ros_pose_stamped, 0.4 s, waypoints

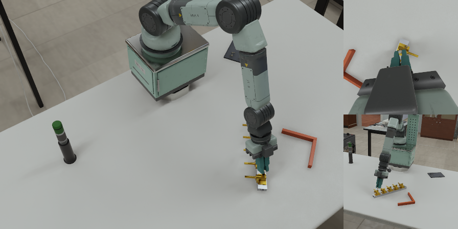R 568 5 79, 38 -6 -92, -16 -99 0, 8. Camera 962 -648 1276, -50 35 -79, 57 82 0
pose: {position: {x: 0.5684, y: 0.0048, z: 0.0786}, orientation: {x: 0.977, y: -0.077, z: 0.198, w: 0.016}}
gripper: {position: 0.0084}

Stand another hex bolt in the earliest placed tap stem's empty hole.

pose: {position: {x: 0.5685, y: 0.0061, z: 0.0726}, orientation: {x: 0.977, y: -0.077, z: 0.198, w: 0.016}}
gripper: {position: 0.0004}
